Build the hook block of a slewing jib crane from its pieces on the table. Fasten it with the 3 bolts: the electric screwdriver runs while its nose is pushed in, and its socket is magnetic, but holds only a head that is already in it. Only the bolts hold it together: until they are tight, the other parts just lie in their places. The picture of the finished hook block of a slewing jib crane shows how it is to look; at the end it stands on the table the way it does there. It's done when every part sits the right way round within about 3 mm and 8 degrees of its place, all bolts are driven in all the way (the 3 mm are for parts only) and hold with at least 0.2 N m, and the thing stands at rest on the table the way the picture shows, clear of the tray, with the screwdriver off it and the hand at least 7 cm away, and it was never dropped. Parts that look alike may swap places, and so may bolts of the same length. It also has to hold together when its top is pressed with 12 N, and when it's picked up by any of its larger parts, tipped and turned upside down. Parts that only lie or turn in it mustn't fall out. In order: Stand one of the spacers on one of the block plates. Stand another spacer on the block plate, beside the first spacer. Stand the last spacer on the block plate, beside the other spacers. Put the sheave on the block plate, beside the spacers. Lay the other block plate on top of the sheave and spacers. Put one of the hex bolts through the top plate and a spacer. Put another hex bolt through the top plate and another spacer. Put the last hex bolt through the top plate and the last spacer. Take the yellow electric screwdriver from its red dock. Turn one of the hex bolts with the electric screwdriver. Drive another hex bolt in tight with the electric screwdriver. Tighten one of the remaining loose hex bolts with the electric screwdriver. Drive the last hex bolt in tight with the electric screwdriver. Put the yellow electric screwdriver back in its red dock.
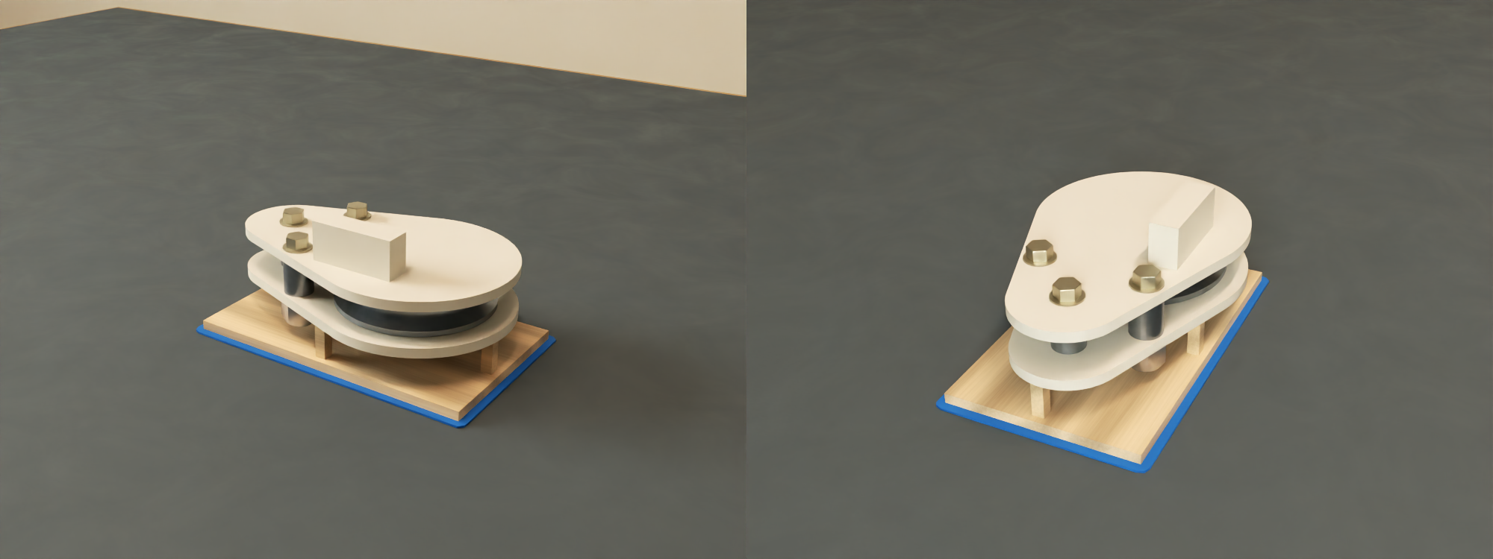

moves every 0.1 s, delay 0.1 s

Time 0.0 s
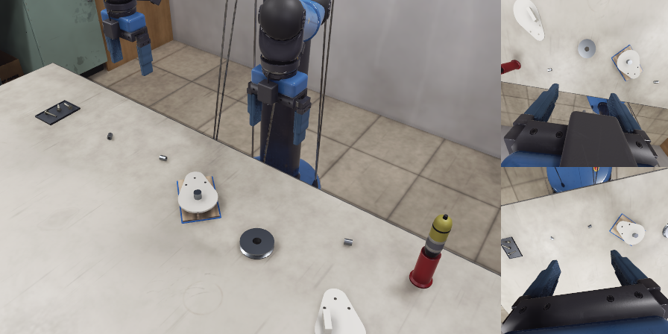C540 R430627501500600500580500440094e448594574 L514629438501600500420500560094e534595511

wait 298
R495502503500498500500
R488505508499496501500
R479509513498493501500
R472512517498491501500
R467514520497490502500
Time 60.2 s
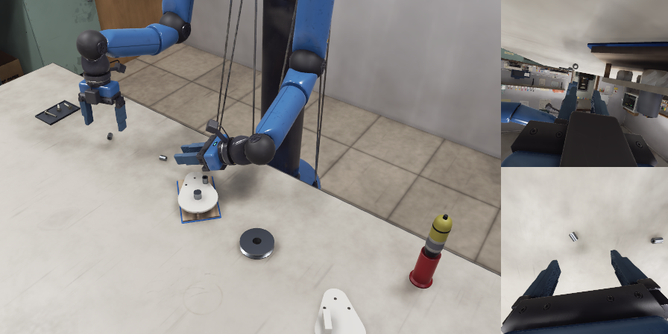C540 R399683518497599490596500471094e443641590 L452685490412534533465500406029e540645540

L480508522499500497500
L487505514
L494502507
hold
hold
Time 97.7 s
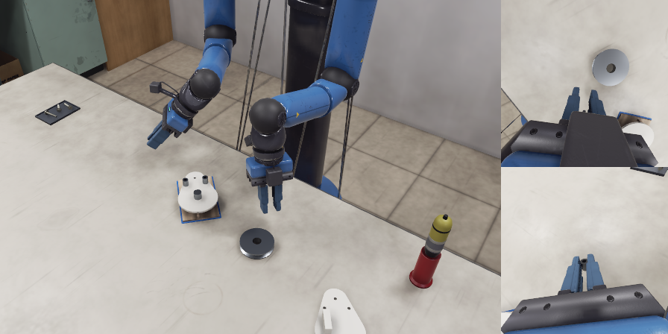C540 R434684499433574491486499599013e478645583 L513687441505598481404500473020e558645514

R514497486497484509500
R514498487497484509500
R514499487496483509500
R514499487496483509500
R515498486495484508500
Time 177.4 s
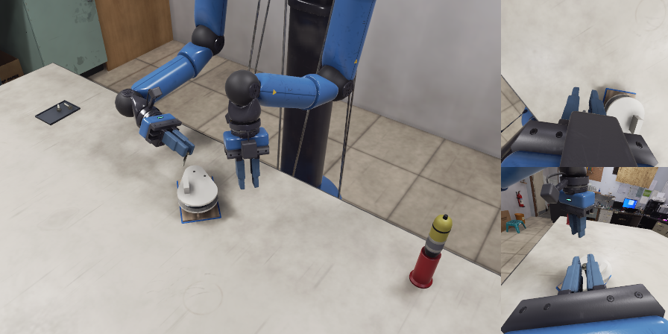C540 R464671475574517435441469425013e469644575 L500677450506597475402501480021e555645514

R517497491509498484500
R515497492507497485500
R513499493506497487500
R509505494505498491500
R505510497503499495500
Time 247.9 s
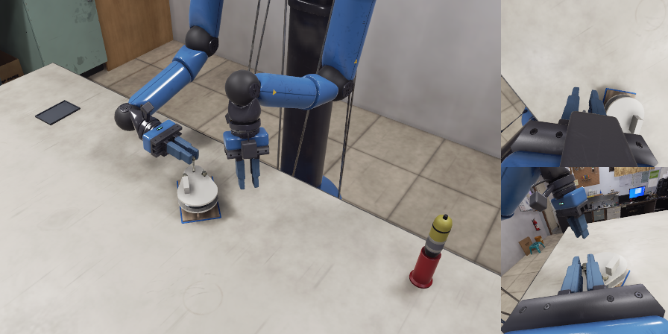C540 R466675474580511440440497420013e465643570 L500677450506597475402501480021e555645514

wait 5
R500500500
R500501500
hold
R499501500
hold
R500501499
hold
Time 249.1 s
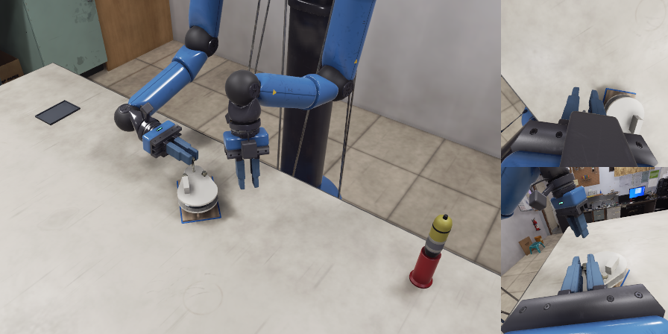C540 R466676474580511440440497420013e465643569 L500677450506597475402501480021e555645514

hold
R500500501
hold
R500501500
R500501500
R500501501
hold
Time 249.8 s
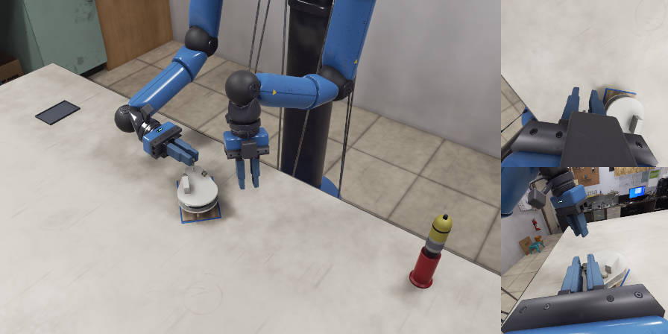C540 R466676474580511440440497420013e465643569 L500677450506597475402501480021e555645514

hold
R500501501
hold
R500501500
hold
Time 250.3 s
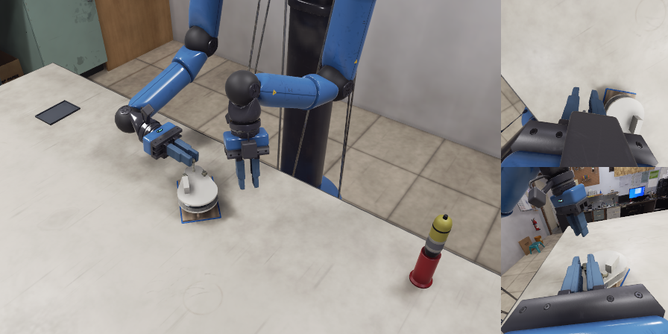C540 R466677474579511440440497420013e465643569 L500677450506597475402501480021e555645514

hold
R501501500
hold
R500501500
hold
R500501500
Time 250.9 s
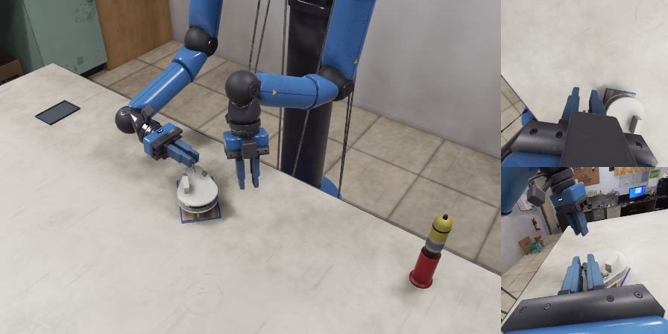C540 R466678474580511440440497420013e464643569 L500677450506597475402501480021e555645514

R500502500
R500503500
R500504500
R501504500
R501504500
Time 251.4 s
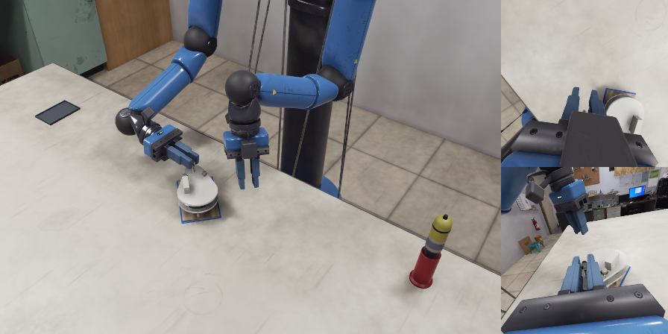C540 R466679474580511440440497420013e464642568 L500677450506597475402501480021e555645514

R500505500
R500505500
R500504501
R499504501
R500505500
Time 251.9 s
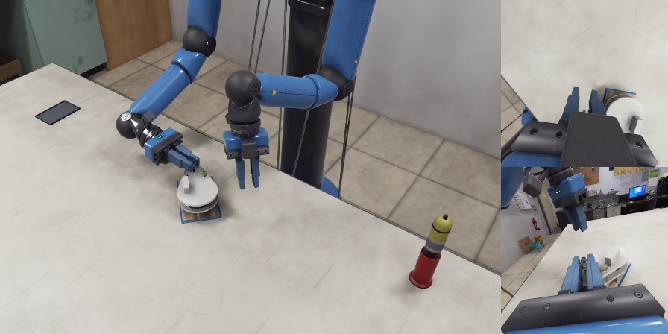C540 R466682474579511440440497420013e463642567 L500677450506597475402501480021e555645514

R500504500
hold
hold
hold
hold
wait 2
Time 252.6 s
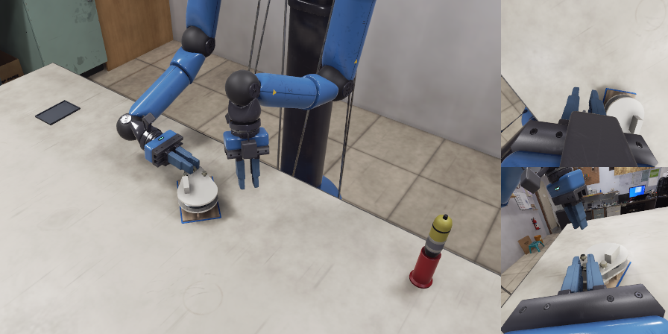C540 R466683474579511440440497420013e463642567 L500677450506597475402501480021e555645514

hold
R500500500500500500515
R500500500500500500506
hold
hold
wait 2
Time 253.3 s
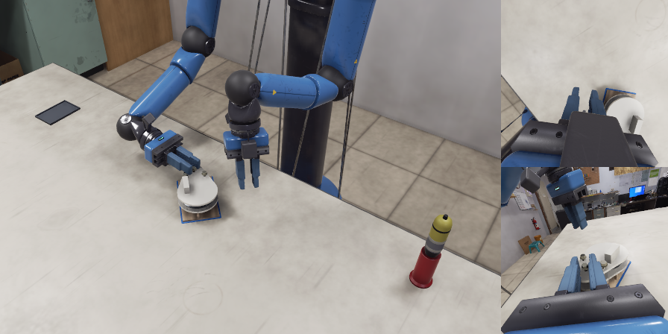C540 R466683474579511440440497420019e463642567 L500677450506597475402501480021e555645514

hold
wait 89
R500495500
R501486500
R496479501
R486476502
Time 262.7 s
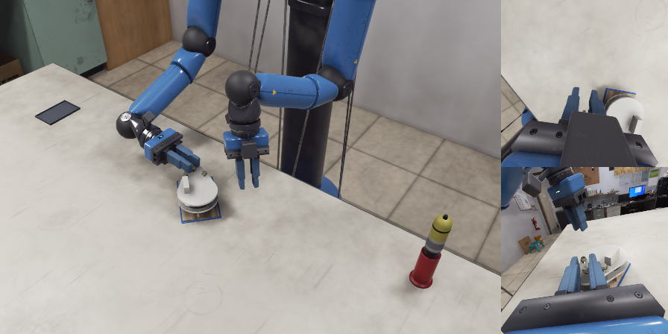C540 R466680474579511440440497420019e464642568 L500677450506597475402501480021e555645514

R474485504
R463499505501500499500
R458509505
R459513505501500499500
R465512504
